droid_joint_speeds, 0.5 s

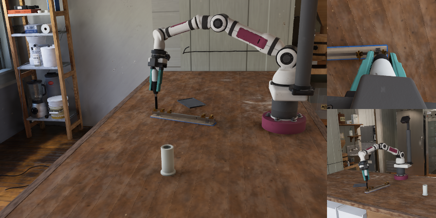R joints 15 59 48 -9 85 -110, 557 -82 136, 11 24 -96, 91 -41 0, 30. Camera 206 1356 516, 20 -93 -31, -98 -20 -4

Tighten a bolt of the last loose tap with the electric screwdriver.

[-0.02, 0.00, -0.06, -0.05, 0.07, 0.02, 1.00]
